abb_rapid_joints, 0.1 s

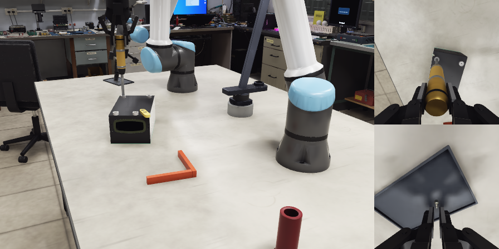R joints -74 -4 151 154 78 -60, 321 -662 36, 22 -5 -97, 23 97 0, 8. L joints 41 18 75 94 90 -63, 442 -91 301, 0 0 -100, -97 24 0, 30. Camera 755 1112 471, -40 -84 -36, -91 42 1
T_ROB_R: MoveAbsJ [-73.8,-4.2,151.3,154.2,78.0,-59.8], vmax, fine, tool0;
T_ROB_R: g_MoveTo 8.0;
T_ROB_L: MoveAbsJ [41.2,18.2,75.4,93.6,90.2,-63.0], vmax, fine, tool0;
T_ROB_L: g_MoveTo 29.6;

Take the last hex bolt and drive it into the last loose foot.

T_ROB_R: MoveAbsJ [-73.9,-3.1,151.7,155.5,78.0,-59.8], vmax, fine, tool0;
T_ROB_R: g_MoveTo 9.0;
T_ROB_L: MoveAbsJ [41.2,18.3,75.8,94.0,90.2,-63.0], vmax, fine, tool0;
T_ROB_L: g_MoveTo 0.3;
